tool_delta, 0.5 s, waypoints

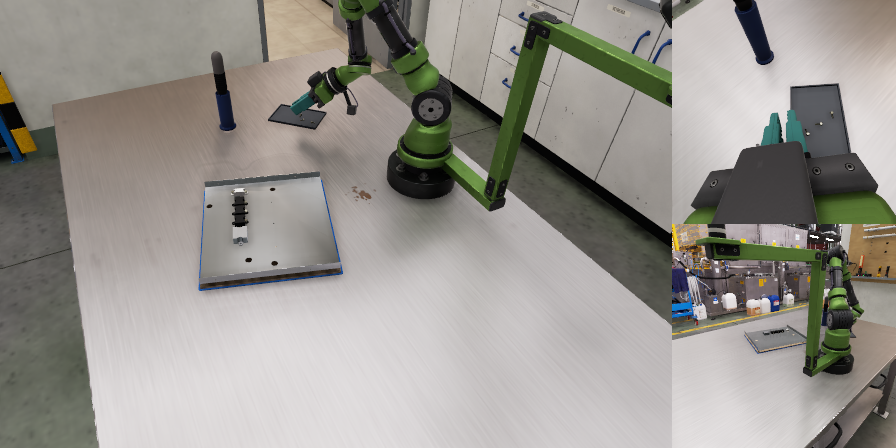R -105 688 1241, -77 63 13, 18 2 98, 11. Camera 752, 0 67 74, 100 0 0

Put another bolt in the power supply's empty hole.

R485532499519512484500
